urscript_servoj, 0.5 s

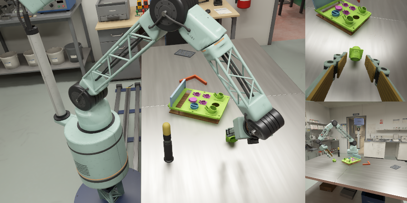R joints 88 44 99 38 68 33, 251 -669 875, 57 39 -73, 57 -82 0, 58. Torso joints 6. Base. Camera -683 -901 1708, 66 49 -57, 54 -84 -9
servoj([1.5322, 0.7656, 1.7360, 0.6709, 1.1949, 0.5741])
rq_move(171)
set_torso([0.006])
set_base([0.000, 0.000, 0.0000])

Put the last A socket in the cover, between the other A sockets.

servoj([1.5195, 0.7962, 1.7612, 0.6935, 1.1474, 0.5422])
